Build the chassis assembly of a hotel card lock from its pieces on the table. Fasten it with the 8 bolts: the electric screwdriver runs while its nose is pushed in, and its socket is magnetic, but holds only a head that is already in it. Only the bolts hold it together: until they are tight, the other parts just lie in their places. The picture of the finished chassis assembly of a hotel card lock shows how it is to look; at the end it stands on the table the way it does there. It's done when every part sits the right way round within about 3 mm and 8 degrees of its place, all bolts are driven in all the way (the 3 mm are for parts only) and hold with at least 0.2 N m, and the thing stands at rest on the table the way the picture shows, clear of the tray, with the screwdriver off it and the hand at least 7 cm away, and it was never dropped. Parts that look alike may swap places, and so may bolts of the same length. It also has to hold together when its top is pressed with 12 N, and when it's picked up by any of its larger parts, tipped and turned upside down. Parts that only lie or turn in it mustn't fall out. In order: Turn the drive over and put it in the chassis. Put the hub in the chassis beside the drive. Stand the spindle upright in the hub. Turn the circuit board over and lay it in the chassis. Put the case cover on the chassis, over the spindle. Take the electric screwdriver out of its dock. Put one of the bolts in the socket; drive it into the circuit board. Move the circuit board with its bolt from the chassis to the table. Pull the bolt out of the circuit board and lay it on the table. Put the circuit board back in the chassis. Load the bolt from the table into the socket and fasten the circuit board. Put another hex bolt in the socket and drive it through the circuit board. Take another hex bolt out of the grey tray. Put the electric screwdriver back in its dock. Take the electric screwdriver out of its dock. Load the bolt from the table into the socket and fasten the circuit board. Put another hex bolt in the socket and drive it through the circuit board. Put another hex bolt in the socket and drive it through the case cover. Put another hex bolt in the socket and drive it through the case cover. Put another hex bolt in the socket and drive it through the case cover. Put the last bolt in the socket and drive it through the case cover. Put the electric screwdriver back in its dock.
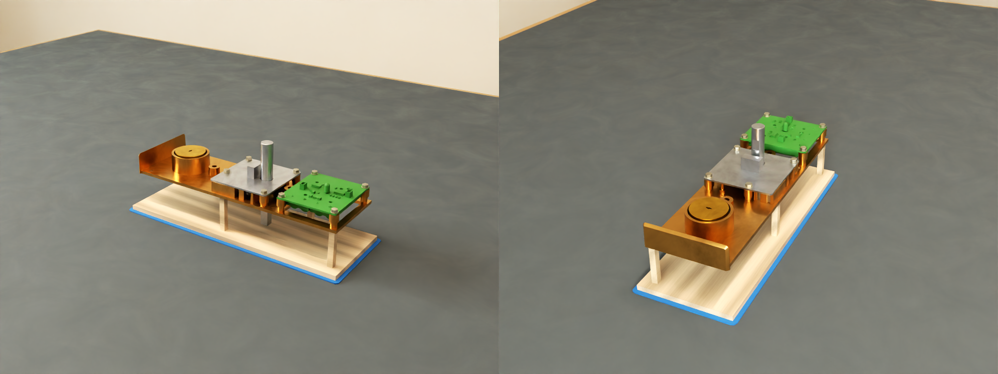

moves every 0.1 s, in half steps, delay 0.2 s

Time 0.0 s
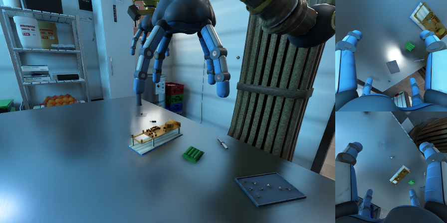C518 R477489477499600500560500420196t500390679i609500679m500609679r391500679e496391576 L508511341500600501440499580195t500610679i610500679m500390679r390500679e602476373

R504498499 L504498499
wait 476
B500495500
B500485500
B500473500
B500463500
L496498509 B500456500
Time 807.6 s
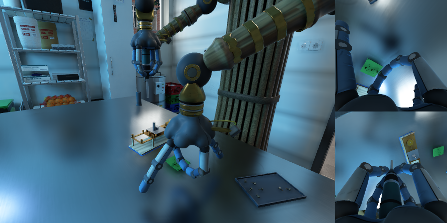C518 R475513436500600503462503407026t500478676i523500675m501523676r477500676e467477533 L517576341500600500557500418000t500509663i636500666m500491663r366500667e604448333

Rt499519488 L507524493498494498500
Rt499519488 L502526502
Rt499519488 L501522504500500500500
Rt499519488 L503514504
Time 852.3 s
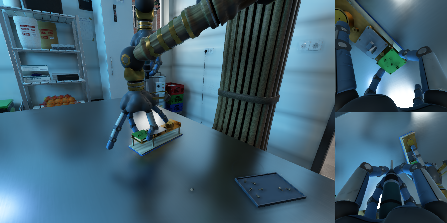C518 R475514437500600503462503407026t500478676i523500675m501524676r477500676e467477533 L475569391507600504572498430065t500542678i634500667m500458679r365500667e560452358

Rt499520487
Rt499520487
Rt499520487
Rt499520487
Rt499520487
Rt499520487
Rt499520487
Rt499520487
Rt499520487
Rt499520487
Rt499520487
Rt499520487
Rt499520487
Rt499520487
Rt499520487
Rt499520487
Rt499520487
Rt499520487
Rt499520487
Rt499520487
Rt499520487
Rt499520487
Rt499520487
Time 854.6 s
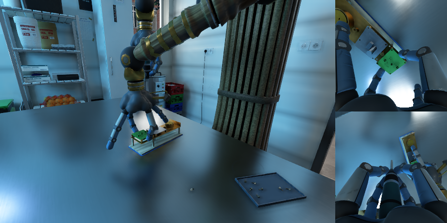C518 R475514437500600503462503407026t500478676i523500675m501524676r477500676e467477533 L475569391507600504572498430065t500542678i634500667m500458679r365500667e560452358

Rt499520487
Rt499520487
Rt499520487
Rt499520487
Rt499520487
Rt499520487
Rt499520487
Rt499520487
Rt499520487
Rt499520487
Rt499520487
Rt499520487
Rt499520487
Rt499520487
Rt499520487
Rt499520487m499464474
Rt499520487
Rt499520487
Rt499520487
Rt499520487
Rt499520487
Rt499520487
Rt499520487
Rt499520487
Rt499520487
Rt499520487
Rt499520487
Rt499520487
Rt499520487
Rt499520487
Rt499520487
Rt499520487
Rt499520487 Lt500498500m500502500
Rt499520487 Lt500499500m500501500
Rt499520487 Lt500501500m500499500
Rt499520487 Lt500502500m500499500
Rt499520487 Lt500502500m500498500
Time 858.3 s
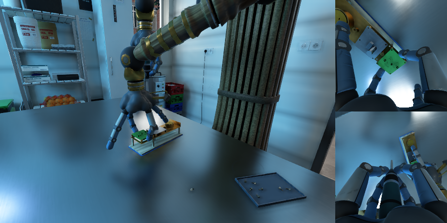C518 R475514437500600503462503407026t500478676i523501675m500524676r477500676e467477533 L475569391507600504572498430066t500543679i634500667m500457679r365500667e560452358

Rt499520487m500464474 Lt500503500m500497500
Rt499518488i472502480m500468477r530502479 Lt500504500i505500496m500495500r495500496
Rt499518488 Li508500494r492500493
Rt499518488 Li509500493r491500493
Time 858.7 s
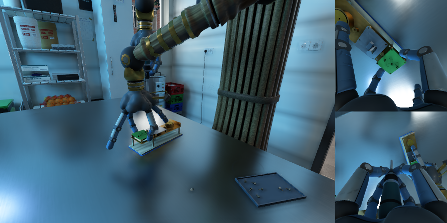C518 R475514437500600503462503407021t500480675i521500673m500520675r480501674e467477533 L475569391507600504572498430073t500547679i635500666m500454679r365500666e560452358

Rt499518488 Li507500495r493500495
Rt499518488 Lr496500497
Rt499518488 Li502500498
Rt499518488r530501479 Lr499500499
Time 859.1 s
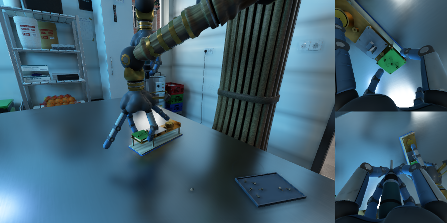C518 R475514437500600503462503407021t500480675i521501673m500520675r480501674e467477533 L475569391507600504572498430077t500548679i645500659m500452679r355500659e560452358

Rt499518488 L504494501i502500498
Rt499518488 L504492501i503500497
Rt499518488 L502486500r498500498
Rt499518488 L502478500
Rt499518488 L502468500
